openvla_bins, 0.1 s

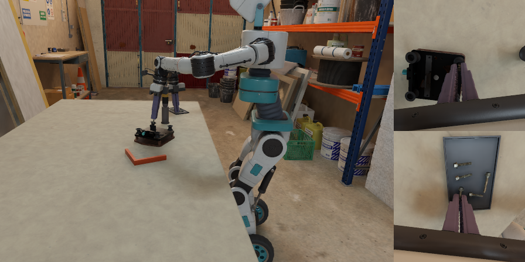R -127 -129 1832, 9 96 25, 92 -18 34, 4. L -207 -72 1418, -20 92 35, 17 -32 93, 8. Base. Camera 491, 4 -95 -32

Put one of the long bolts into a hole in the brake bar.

128 128 128 128 128 128 0 127 129 127 128 130 123 0 128 128 128
